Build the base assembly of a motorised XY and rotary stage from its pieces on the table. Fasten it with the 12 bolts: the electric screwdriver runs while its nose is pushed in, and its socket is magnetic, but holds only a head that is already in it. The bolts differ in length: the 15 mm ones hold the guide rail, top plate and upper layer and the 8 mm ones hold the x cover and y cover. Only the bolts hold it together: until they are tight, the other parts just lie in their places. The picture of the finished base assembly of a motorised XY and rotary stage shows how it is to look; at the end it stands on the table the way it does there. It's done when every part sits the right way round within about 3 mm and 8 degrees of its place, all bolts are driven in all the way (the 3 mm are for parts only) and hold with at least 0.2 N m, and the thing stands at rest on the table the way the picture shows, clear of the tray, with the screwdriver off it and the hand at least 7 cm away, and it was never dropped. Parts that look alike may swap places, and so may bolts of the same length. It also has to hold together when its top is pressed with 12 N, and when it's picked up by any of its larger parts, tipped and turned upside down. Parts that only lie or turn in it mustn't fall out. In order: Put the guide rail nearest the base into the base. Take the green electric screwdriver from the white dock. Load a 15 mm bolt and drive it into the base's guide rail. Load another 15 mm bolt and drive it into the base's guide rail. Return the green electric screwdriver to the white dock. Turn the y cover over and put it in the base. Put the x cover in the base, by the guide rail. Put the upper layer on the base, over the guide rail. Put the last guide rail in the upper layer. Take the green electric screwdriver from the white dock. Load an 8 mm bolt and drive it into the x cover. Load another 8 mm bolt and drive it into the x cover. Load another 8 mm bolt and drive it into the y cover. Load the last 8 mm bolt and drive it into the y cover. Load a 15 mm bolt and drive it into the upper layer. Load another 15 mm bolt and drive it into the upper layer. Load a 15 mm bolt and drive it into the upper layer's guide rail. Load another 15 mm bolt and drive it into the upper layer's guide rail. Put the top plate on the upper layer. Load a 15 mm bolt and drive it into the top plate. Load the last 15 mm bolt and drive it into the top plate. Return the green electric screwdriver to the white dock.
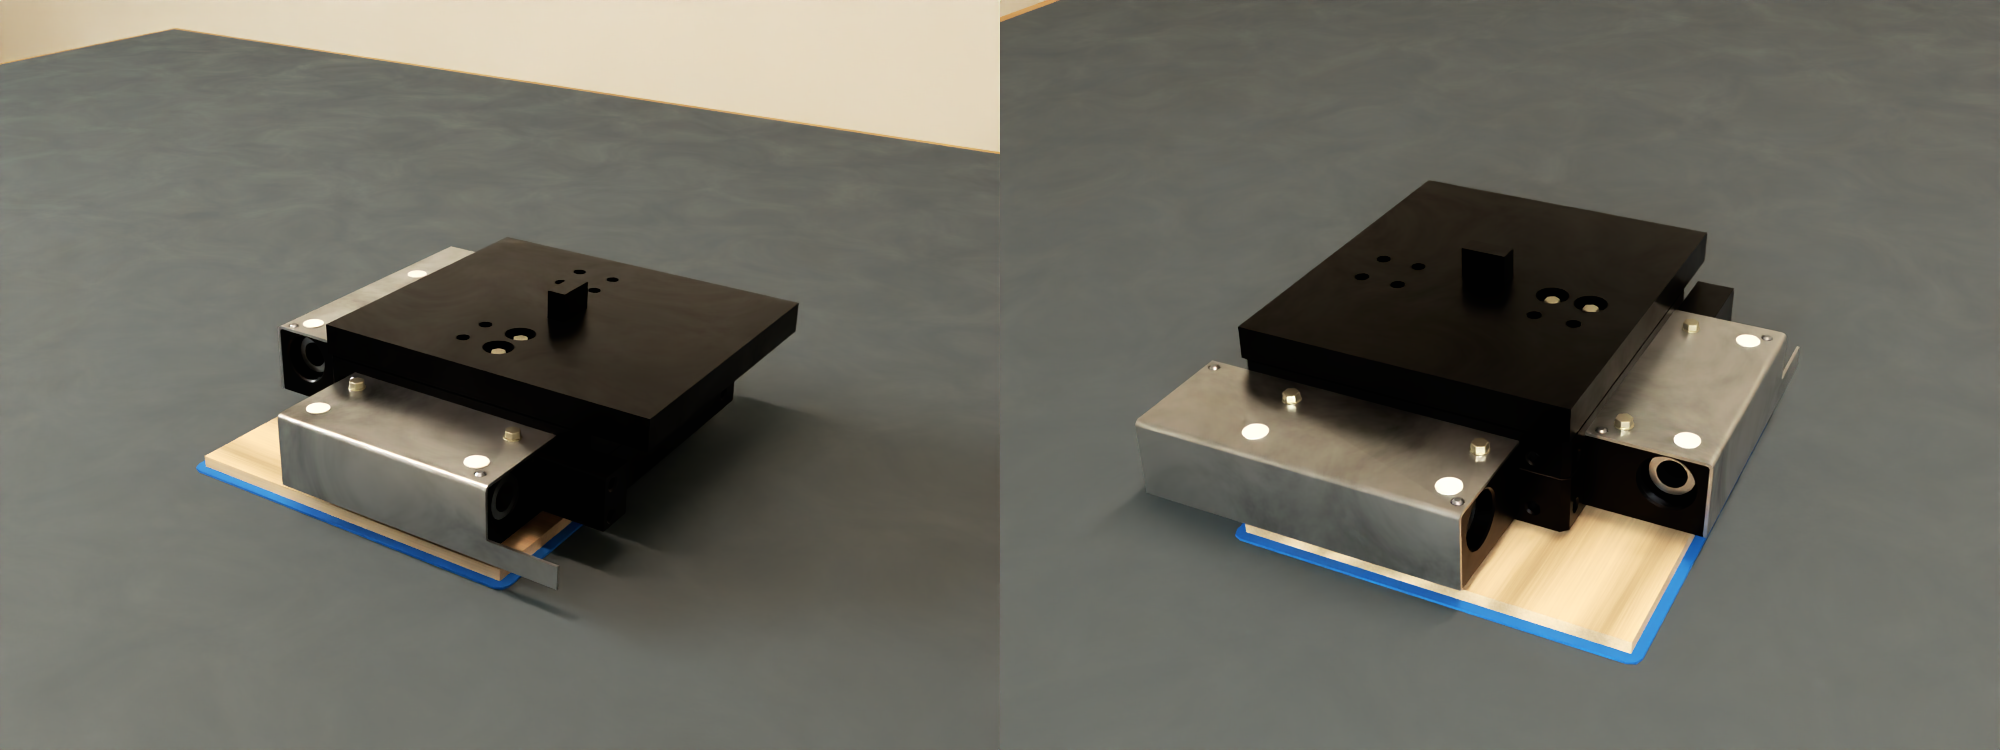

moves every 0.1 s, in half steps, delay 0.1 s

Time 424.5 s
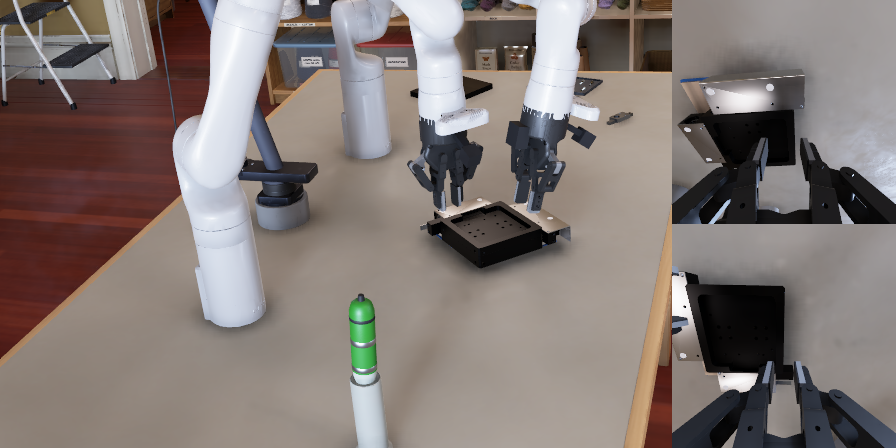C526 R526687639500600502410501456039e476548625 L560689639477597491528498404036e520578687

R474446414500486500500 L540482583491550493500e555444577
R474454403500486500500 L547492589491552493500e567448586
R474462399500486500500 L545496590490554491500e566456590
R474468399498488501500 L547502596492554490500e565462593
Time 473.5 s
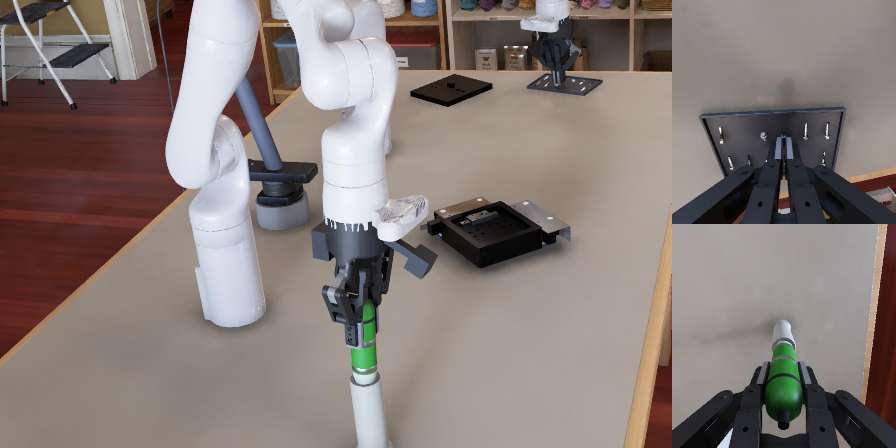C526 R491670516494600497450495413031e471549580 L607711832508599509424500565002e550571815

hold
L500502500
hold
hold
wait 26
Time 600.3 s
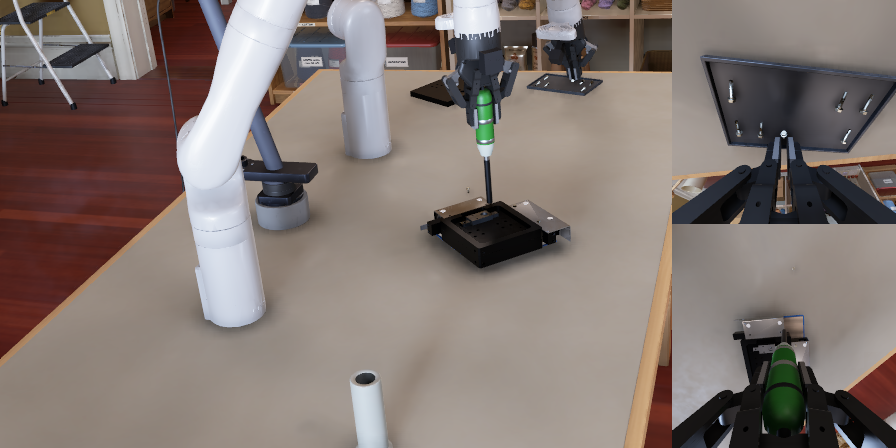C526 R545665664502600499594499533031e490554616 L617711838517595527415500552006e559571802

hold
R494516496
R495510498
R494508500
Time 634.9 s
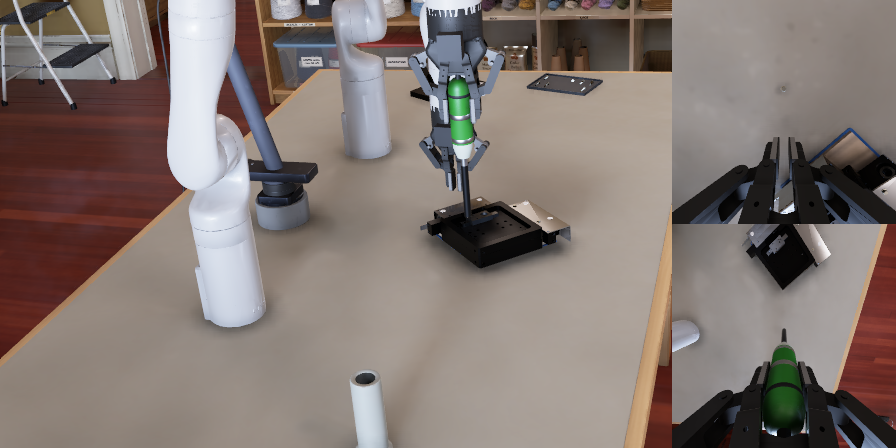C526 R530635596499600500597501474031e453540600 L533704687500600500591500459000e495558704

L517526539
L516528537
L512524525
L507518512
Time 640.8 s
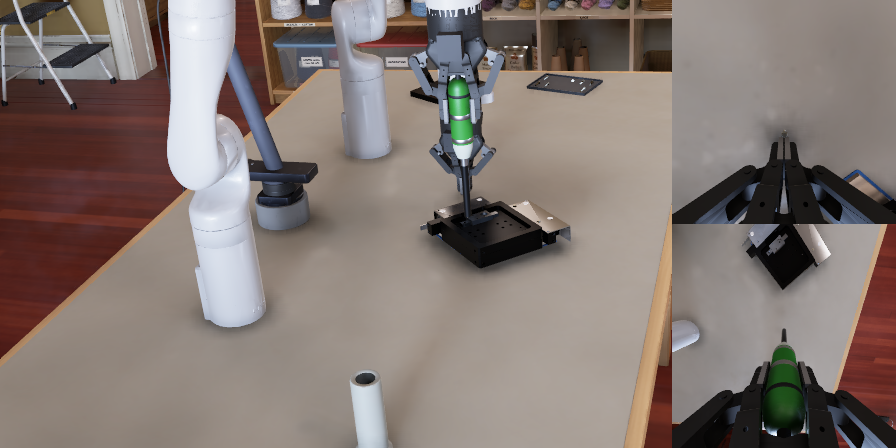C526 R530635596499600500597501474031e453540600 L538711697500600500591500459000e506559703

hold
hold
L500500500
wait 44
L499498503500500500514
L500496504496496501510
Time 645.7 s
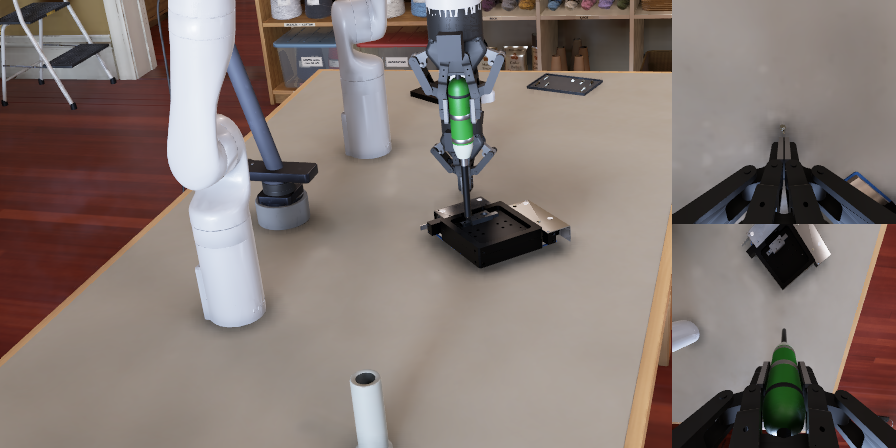C526 R530635596499600500597501474031e453540600 L538711697500600500591500459000e507559704

L502492506491490504500
L505492507487486505500
L503492507485484506500
L502496506489488504500
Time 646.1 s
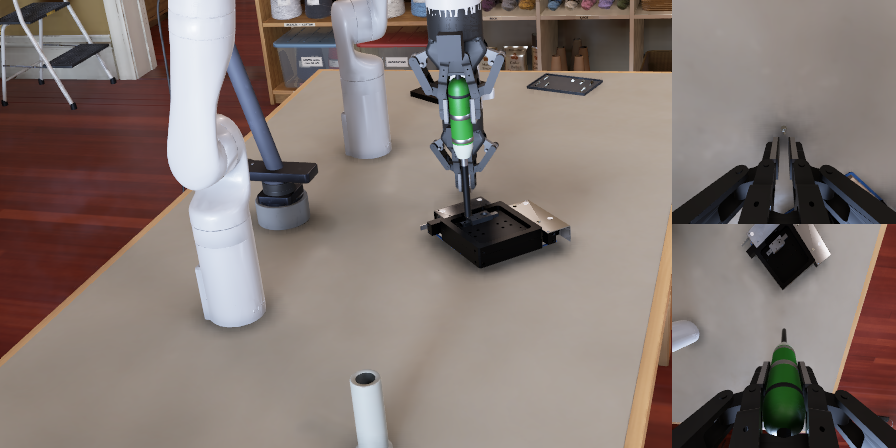C526 R530635596500600500597501474031e453540601 L538709699498600493594500466010e514556711

L501498504493494503500
hold
L501500502
hold
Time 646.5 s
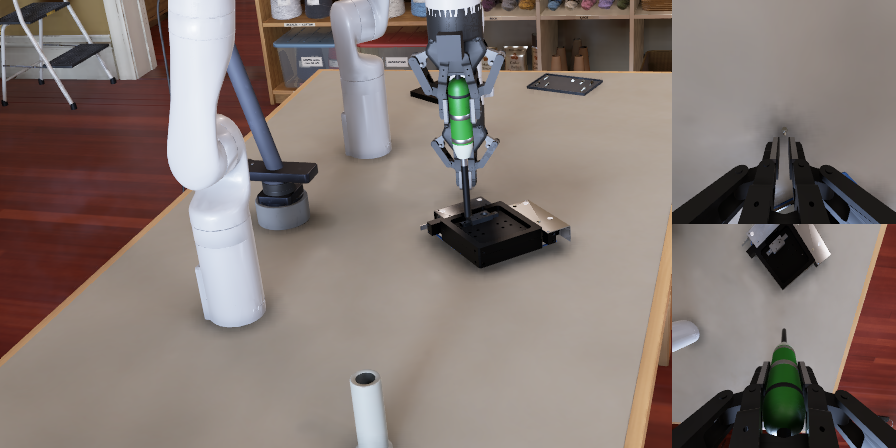C526 R530635596499600500597501474031e453540601 L539709699496599488595500470010e518555714

hold
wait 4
L499504498
L501508497
L501508497
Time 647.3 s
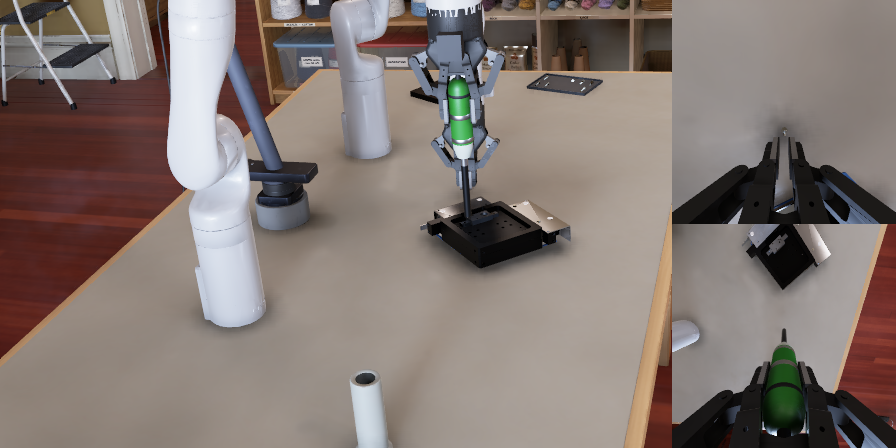C526 R530635596499600500597501474031e453540600 L539710699496599488595500470010e519556713

L499506498
L497506499
L500506500
L500506500
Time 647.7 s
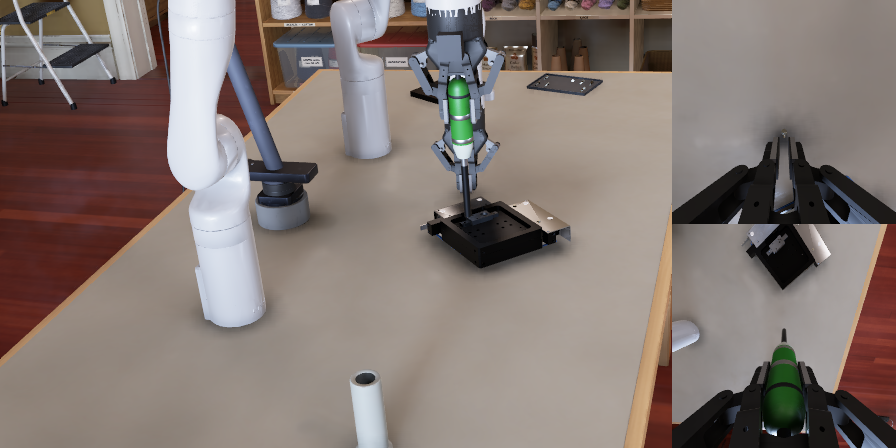C526 R530635596499600500597501474031e453540600 L539711699496599488595500470010e520556712

hold
L501502502
hold
hold
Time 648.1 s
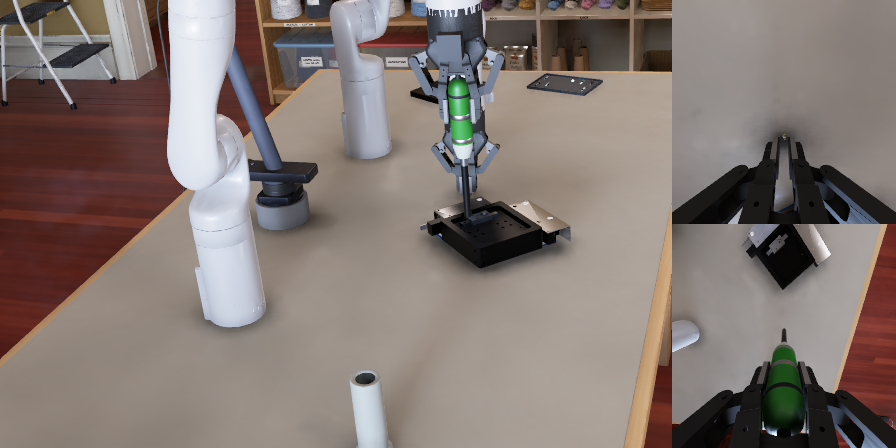C526 R530635596499600500597501474031e453540600 L539712699496599488595500470010e521557713

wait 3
L501500502
L501498502
hold
hold
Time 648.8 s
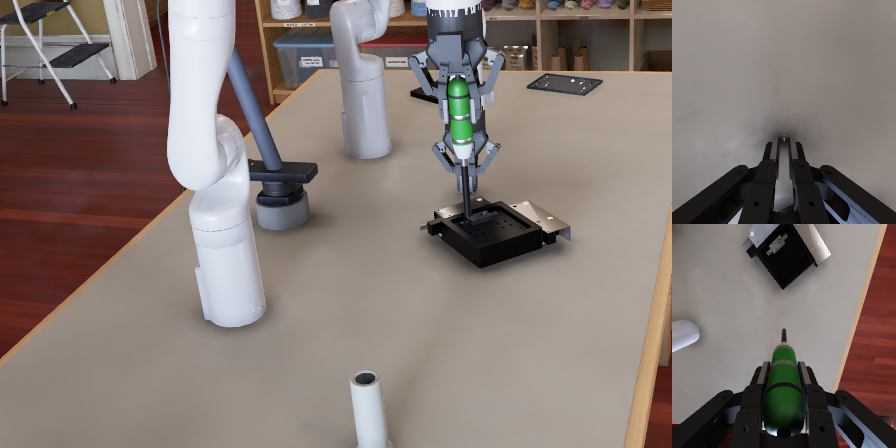C526 R530635596499600500597501474031e453540600 L539712699496599488595500470010e521556713

L501502497
L502502499
hold
hold
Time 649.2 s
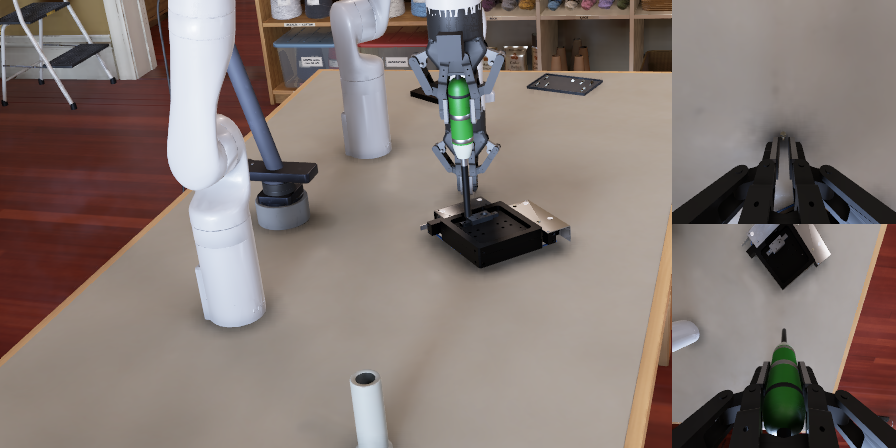C526 R530635596499600500597501474031e453540600 L539712699496599488595500470010e521557712

hold
hold
hold
L500502500
L500504500
hold
hold
hold
hold
hold
hold
hold
hold
hold
hold
hold
hold
hold
hold
hold
hold
hold
hold
hold
hold
hold
hold
hold
hold
hold
hold
hold
hold
hold
hold
hold
hold
hold
hold
hold
hold
hold
hold
hold
hold
hold
hold
hold
hold
hold
hold
L497502499
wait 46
L497500499
hold
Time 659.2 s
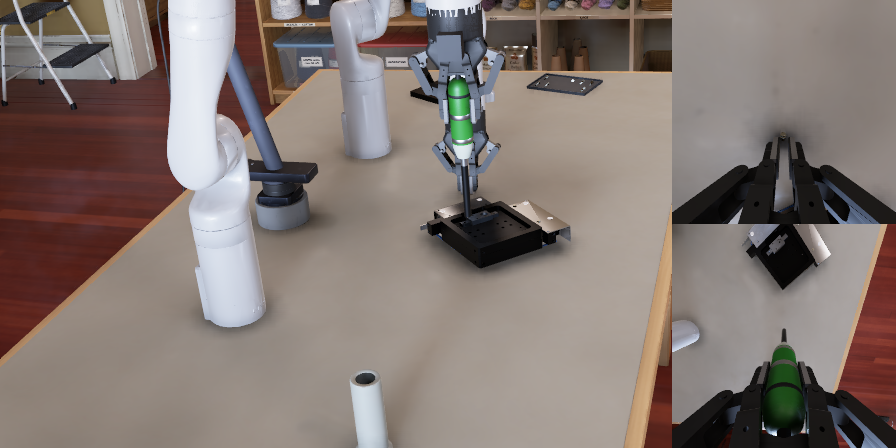C526 R530635596499600500597501474031e453540600 L539712699497599489595500470010e521557712

L499500498
hold
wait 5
L500500500500500500490
hold
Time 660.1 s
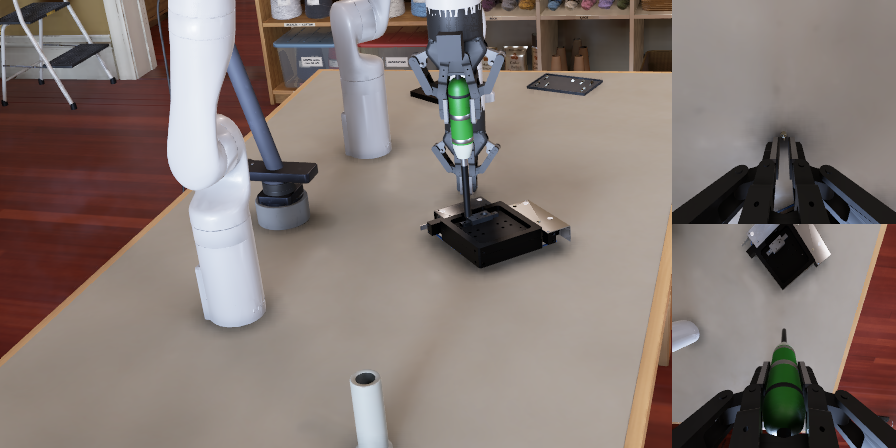C526 R530635596499600500597501474031e453540600 L539712699496599488595500470010e521557712

hold
hold
hold
hold
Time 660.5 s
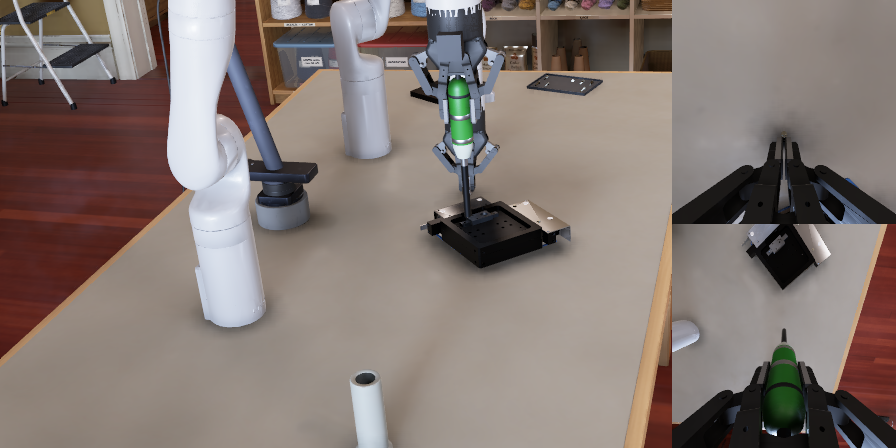C526 R530635596499600500597501474031e453540600 L539712699496599488595500470002e521557712

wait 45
L500498500
hold
L500490500
L500480500
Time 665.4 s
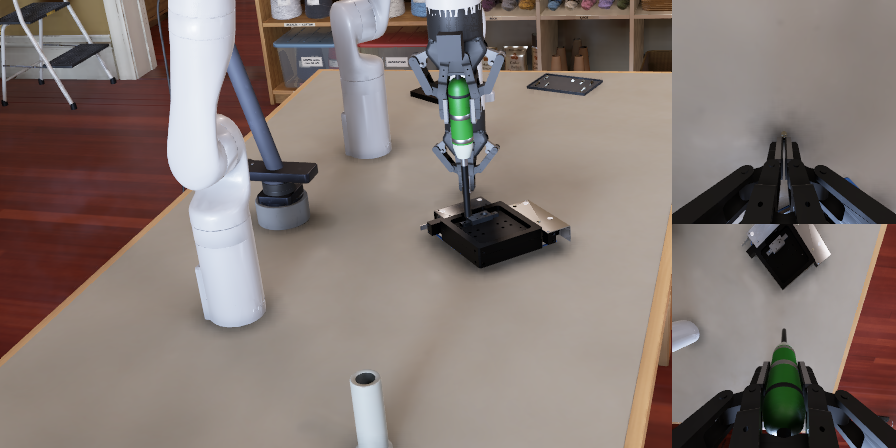C526 R530635596499600500597501474031e453540600 L539711699496599488595500470002e520556713

L501470497500504500500
R501496502 L499466498501510502500
R500494506 L500470500499520503500
R499488515500498500500 L501478502495532504500
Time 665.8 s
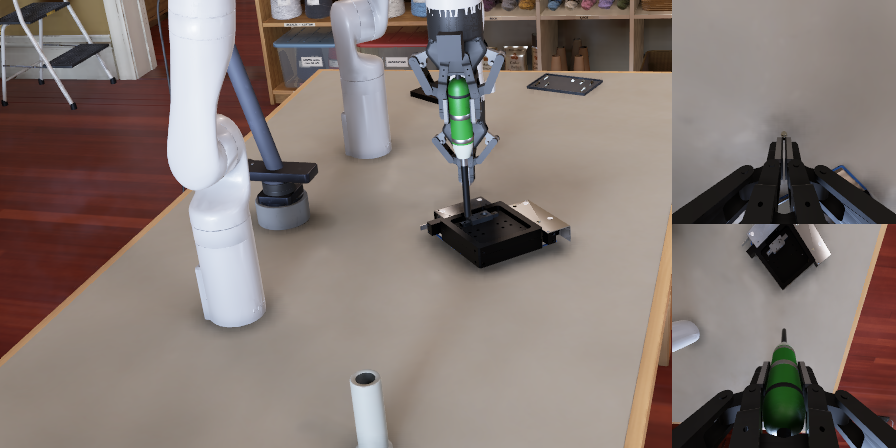C526 R530635596499600500597501474031e454540601 L539705699495599488594500465002e514552717

R499482526500494500500 L501490502494542507500
R503476537500492500500 L502496499492550507500e550500526
R504480545500492500500 L503500501490554508500
R507488551500492500500 L503500501486554508500e567504536
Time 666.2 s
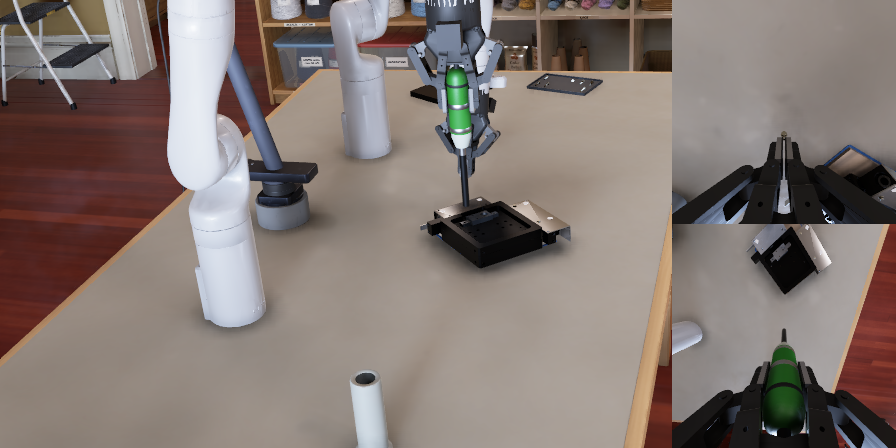C526 R530632601499600500597501477031e453540601 L539703699488598487581502442002e519552720

R505498552498492501500 L503502501485554506500e567506541
R505502554500490500500 L501502502485552506500
R504504554500490500500 L501500502483550506500
R504506554500492500500 L503500501483550506500
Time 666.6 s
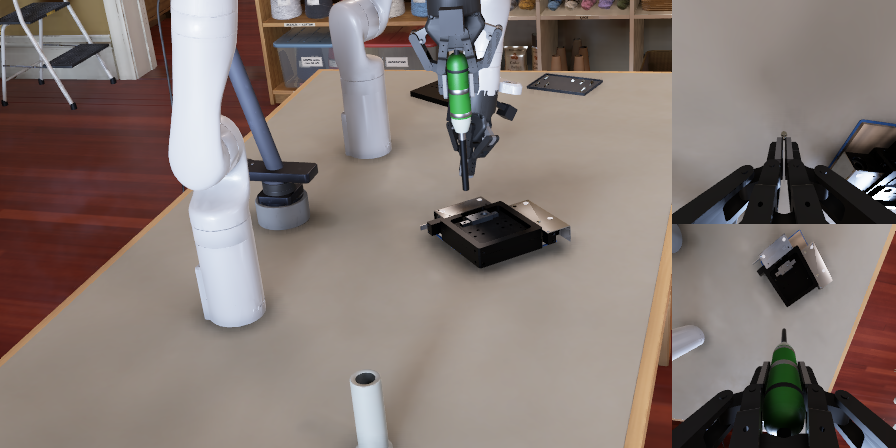C526 R532631612499600499599500484031e455541602 L539703699478596484552498415002e532553727

R504506556500492500500 L501500502481550505500
R506508555500490500500 L500502500481550505500
R506508555500490500500 L501502502478552504500
R504506556500492500500 L502500499476552505500
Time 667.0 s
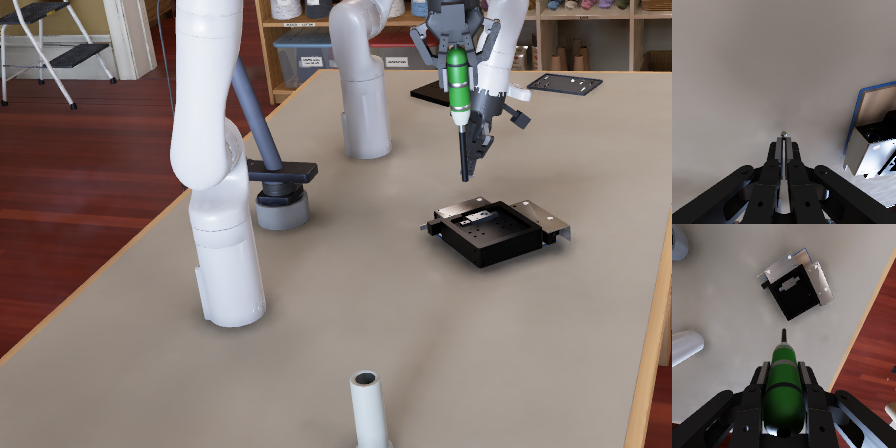C526 R533633625499600499600501491031e459541604 L540703699467593481514485402002e544557733

R505504558502492499500 L503500501474550504500
R505504558502490499500 L504500500474548504500
R505506558500490500500 L503500501474548504500
R507504557499490498500 L503500501471548502500
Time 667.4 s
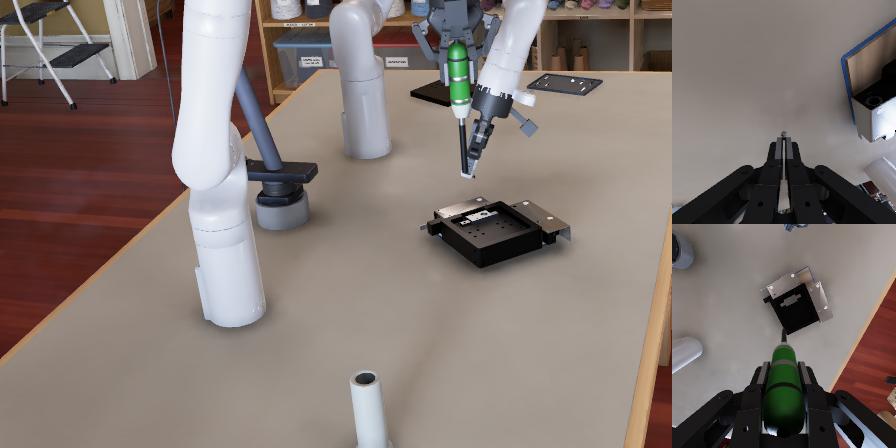C526 R534634637499600499600501497031e464542606 L540703699458588478479467408002e554561739

R507508557500492500500 L501500502469548503500
R505506558500492500500 L501500502469546503500
R505506558500490500500 L503502501468546501500
R505506558500490500500 L501502502467546502500
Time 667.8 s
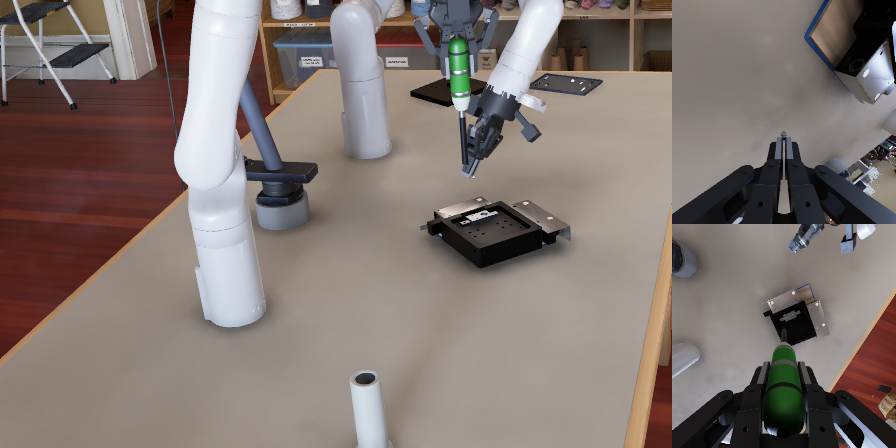C526 R535636647499600499600501503031e469544608 L541703700449583476454451426002e561565745

R505508558500490500500 L500502500465544503500
R504508556499492498500 L502500499464542501500
R504508556499492498500 L503500501464542501500
R504506556500490500500 L505500502461540500500
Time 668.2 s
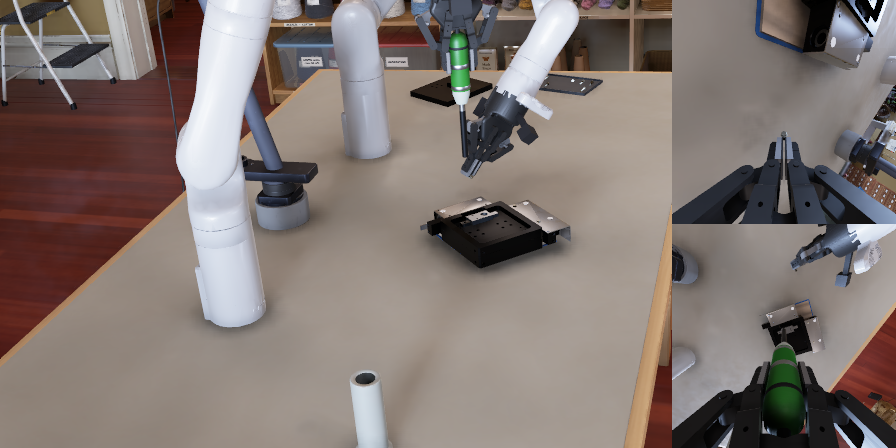C526 R536638659500600498600500509031e475546612 L541703700441576474435436459002e570573752

R504506556500490500500 L501502502461540500500
R504504556500490500500 L503500501460540500500
R503506559500490500500 L502500499460538500500
R504506556500492500500 L503500501460536500500
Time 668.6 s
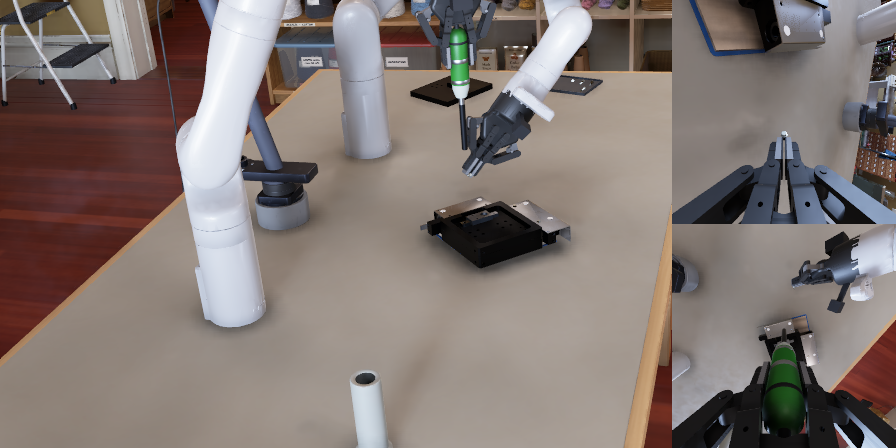C526 R537639671500600498599500516031e481549618 L541703700433569472428430499002e578581760

R502508557500492500500 L501500502457536499500
R502508557500490500500 L501500502455536500500
R502510557500490500500 L501500502455534500500
R504512554500492500500 L502500499455532500500
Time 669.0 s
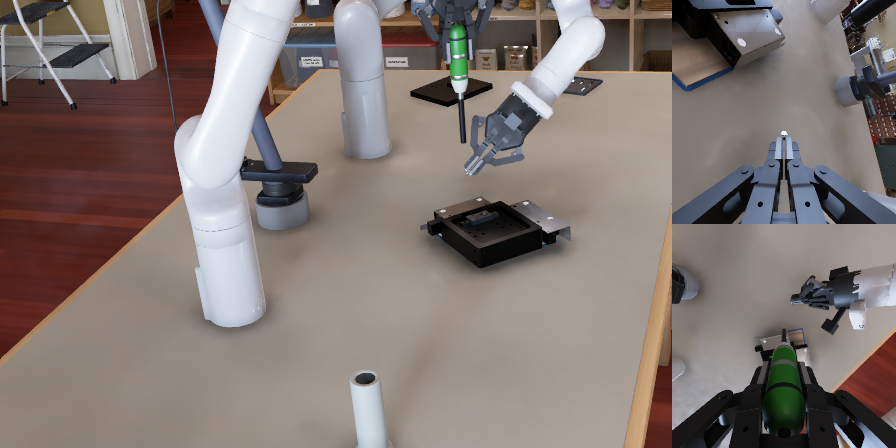C526 R537641683500600497597501523031e487553625 L542703700426561470433437539002e585592769

R503516552502492499500 L503502501454530498500
R503522548500492500500 L501502502452530499500
R504528544500492500500 L500500500452530499500
R505534536500492500500 L502498499451528500500
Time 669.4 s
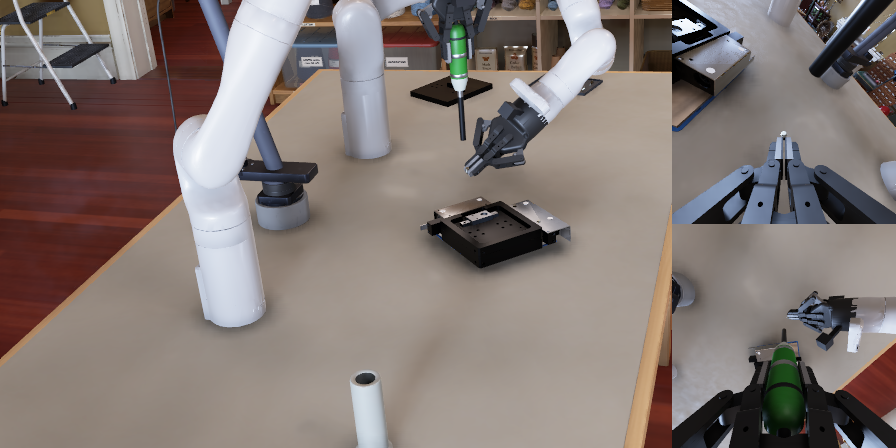C526 R538645695500600497596501529031e493559634 L542703700419550469447460574002e592608779

R506538528501494497500 L502500499452526499500
R506538517502496499500 L503504501454522498500
R501538508 L500508500461520498500
R501536502 L501516502471514498500
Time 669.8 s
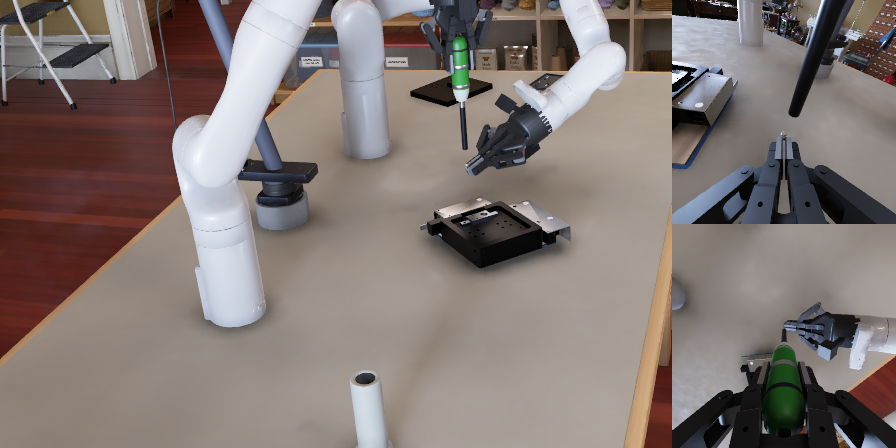C526 R539653700500600498594501533031e496562637 L543703700414541468461489591002e595622785

R500536500500500500500 L500520500483508500500
R500528500 L499522498492504501500
R500518500 L499518498
R500508500 L500510500499500498500
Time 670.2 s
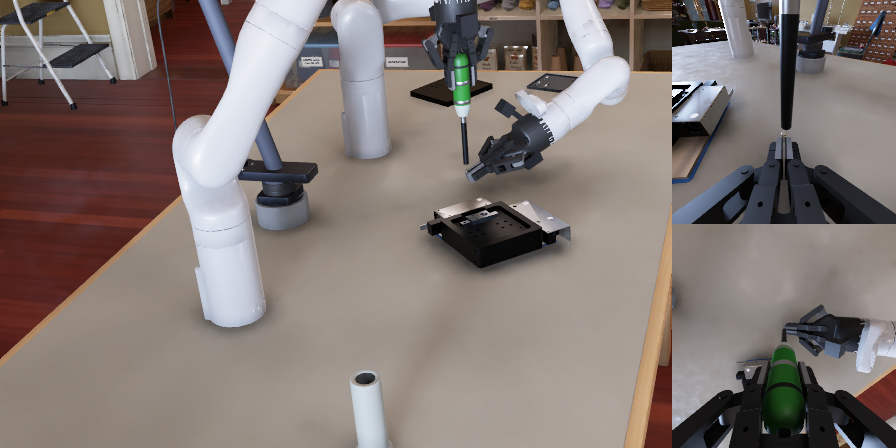C526 R539661700500600498594501533031e498563637 L543707700413537469466500594002e596629785

L500504500
hold
hold
R500498500
hold
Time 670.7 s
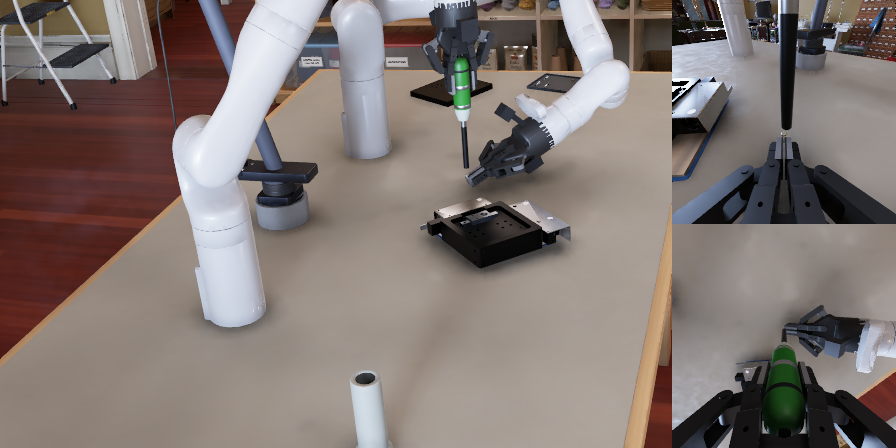C526 R539661700500600498594501533031e498563637 L543708700413538468466500594002e596629785

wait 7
R502500499
R501504497
R500506496
R500506496
hold
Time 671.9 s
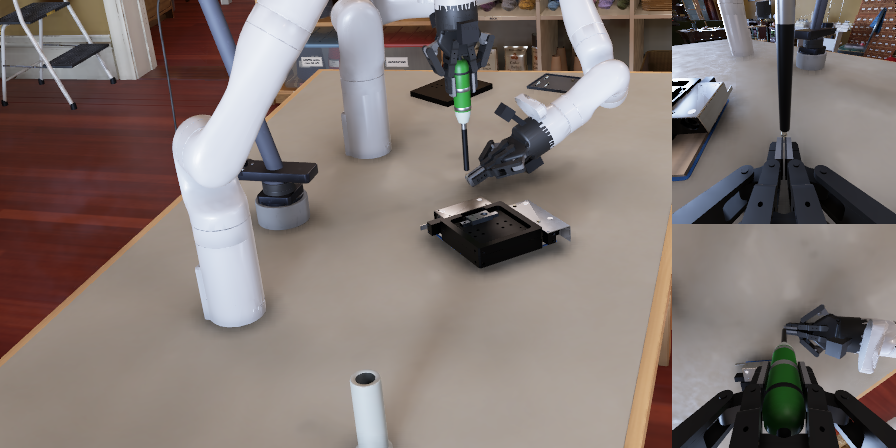C526 R539663699500600498594501533031e498563637 L543708700413538468466500594002e596629785

R500500500
hold
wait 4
R499504498
R499508498
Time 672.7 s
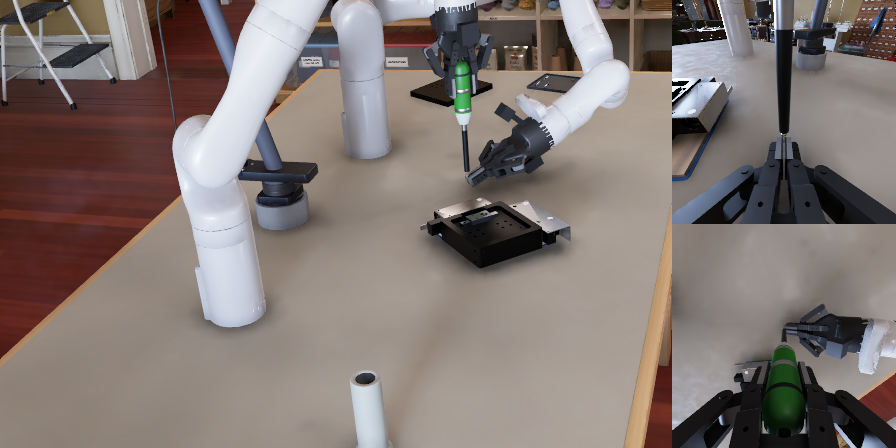C526 R539663699500600498594501533031e498563637 L543708700413538468466500594002e596629785

R499508498
hold
hold
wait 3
R500498500498490501500
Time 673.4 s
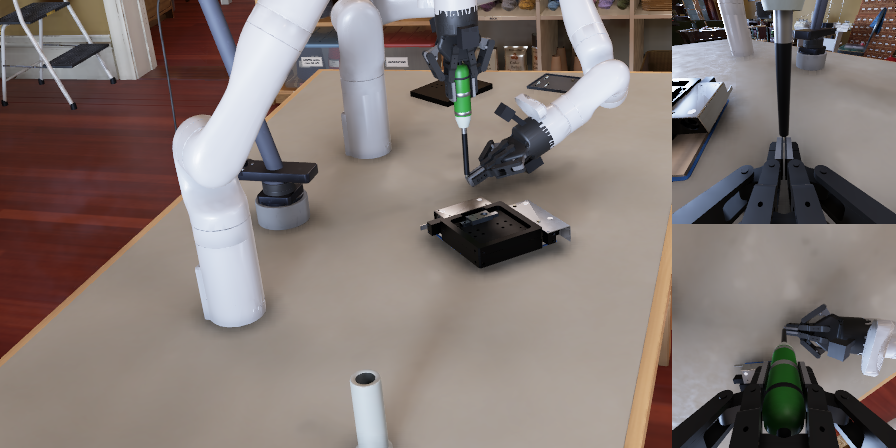C526 R539664699500600498594501533031e498563637 L543708700413538468466500594002e596629785

R500500500498468501500
R500502500500450500500
R500500500500444500500
R500498500500444500500
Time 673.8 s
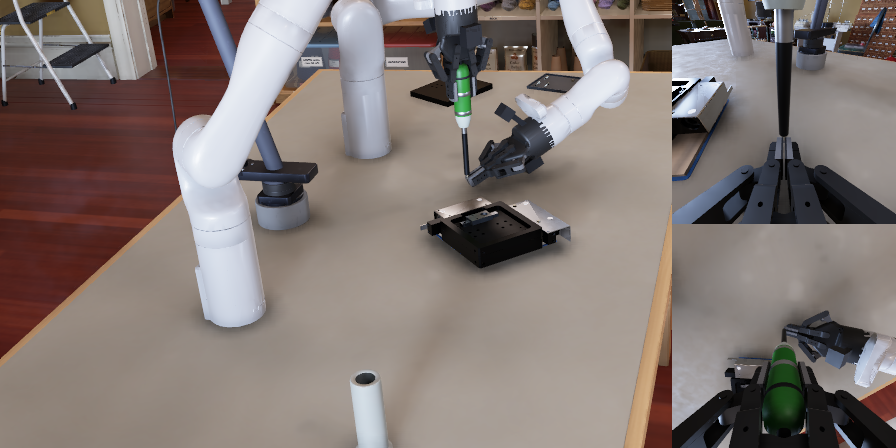C526 R539665699501600498586501551031e499564636 L543708700413538468466500594002e596629785

R500500500498446501500e518510487
R500500500500462500500 L500498500
R500500500500494500500
R500500500500516500500
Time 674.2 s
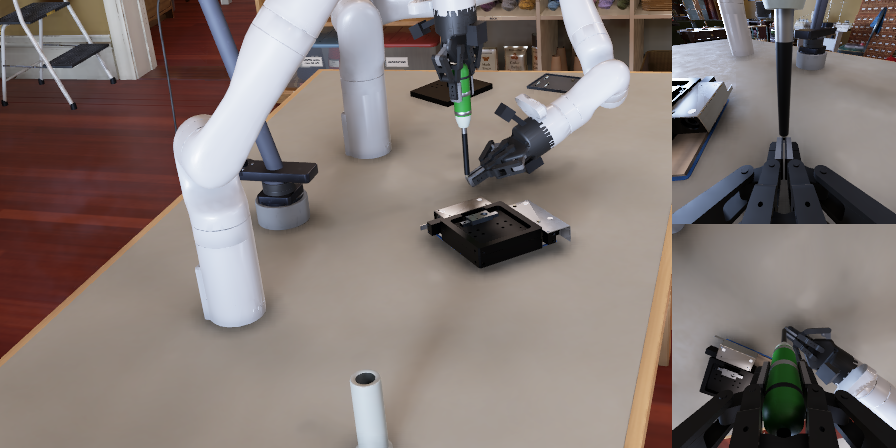C526 R539664699501600498562501579031e502565633 L543708700413538468466500594002e596629785

R500500500
hold
hold
hold
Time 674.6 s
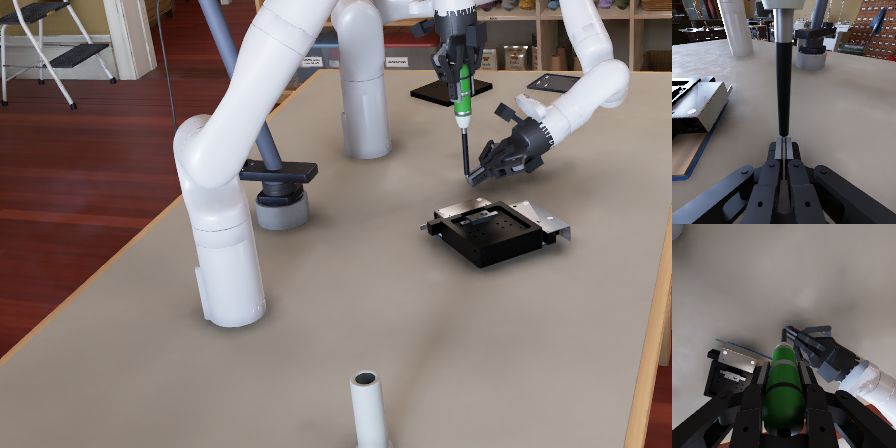C526 R539664699501600498567501574031e502565634 L543708700413538468466500594002e596629785

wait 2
R500500500500480500500
R500500500500458500500
R500500500500446500500
R501500502500444500500 L500500500499500503500
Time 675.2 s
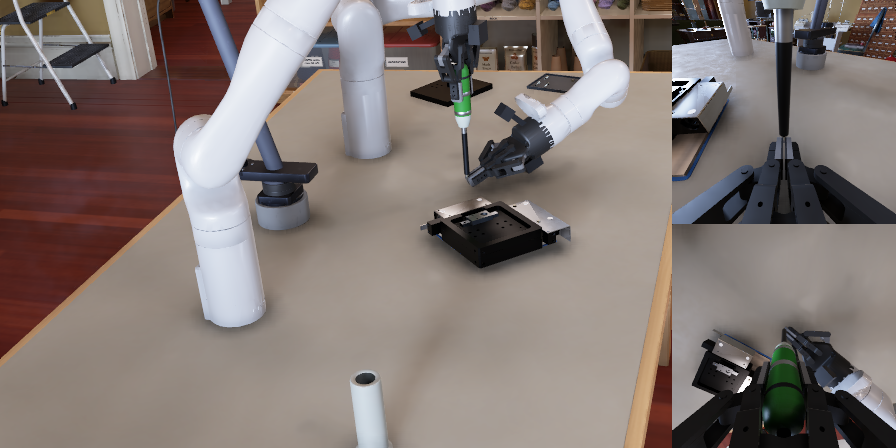C526 R539664699502600498547501588031e503566632 L543708700413538468466500594002e596629785

R501502502500444500500
R503502501500448500500
R503498501500478500500
R501498502500510500500
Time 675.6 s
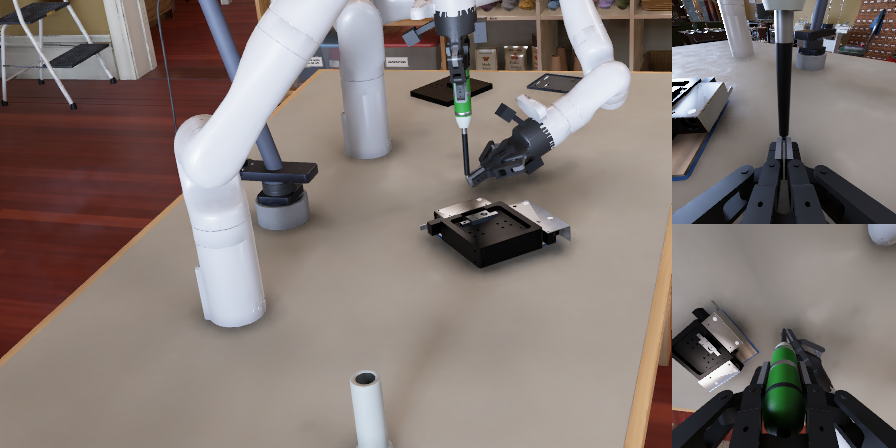C526 R539665699502600499517501599031e506567631 L543708700413537468466500594002e596630785

R501496502499518498500
hold
hold
hold
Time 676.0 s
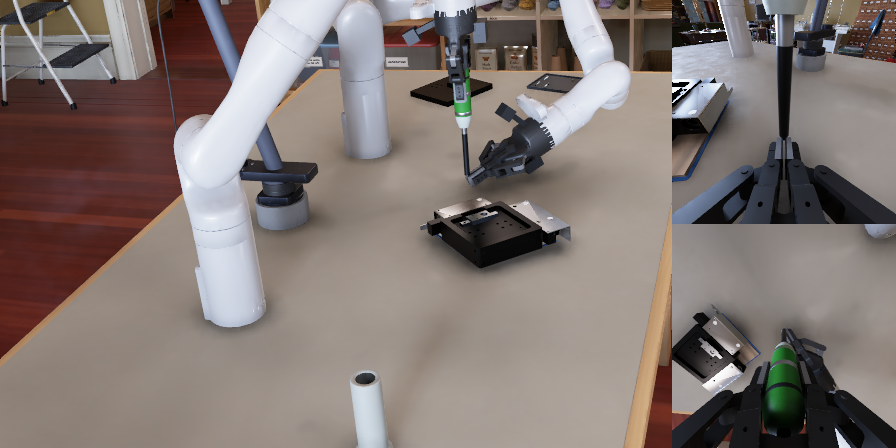C526 R539665700502600498525502597031e505567632 L543708700413537468466501594002e596630785

hold
R500498500
L498500501501500497514
L498500501501500497504
L500500500500500500500
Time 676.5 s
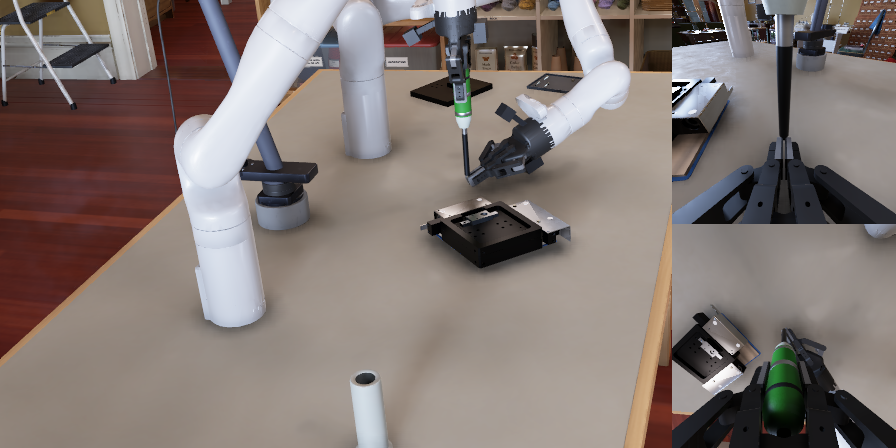C526 R539665699502600498525501597031e505567631 L543708700413537468466500594002e596630785

hold
hold
hold
hold
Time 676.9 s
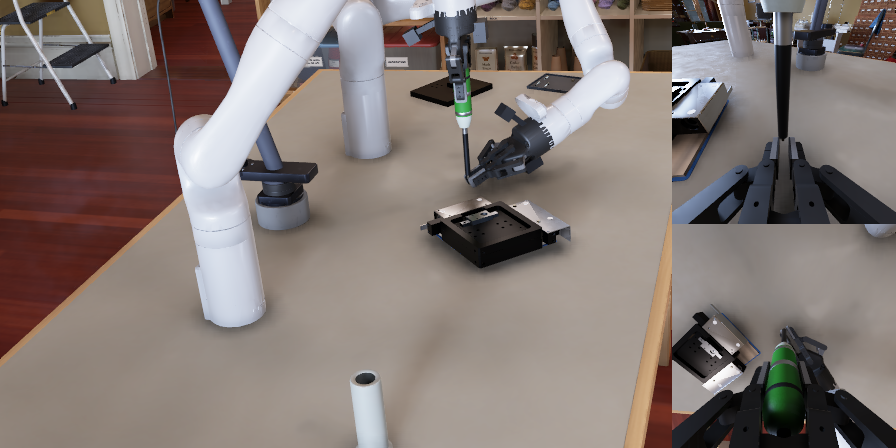C526 R539665699502600498525501597031e505567631 L543708700413537468466500594010e596630785

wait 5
R500498500
R500492500
R500482500
R500466500
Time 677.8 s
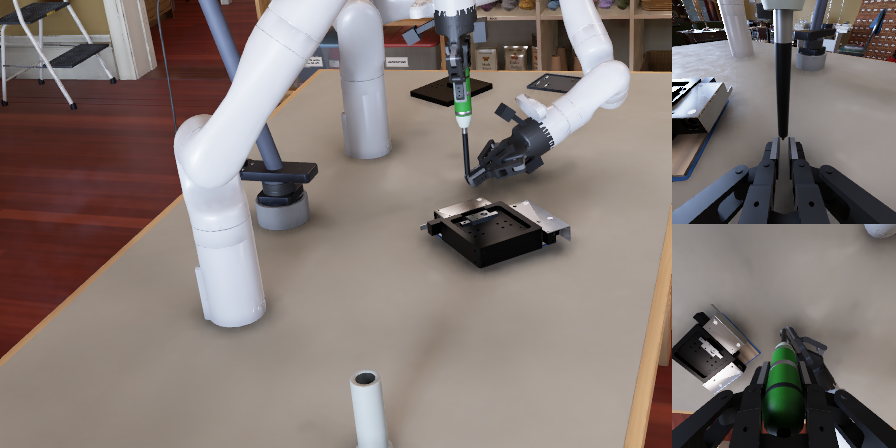C526 R539663699502600498525501597031e505567631 L543708700413537468466500594010e596630785

R498454501
R499458503
R499474503
R500490500
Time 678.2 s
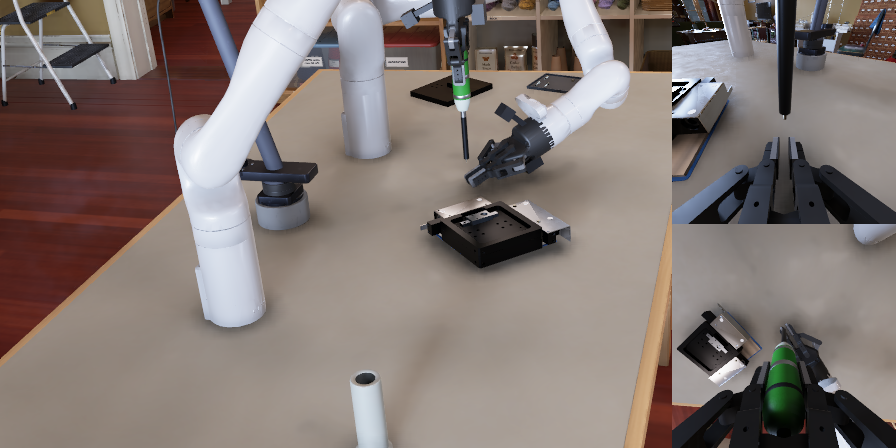C526 R539656700502600498525501597031e503565631 L543708700413537468466500594010e596630785

hold
hold
hold
hold
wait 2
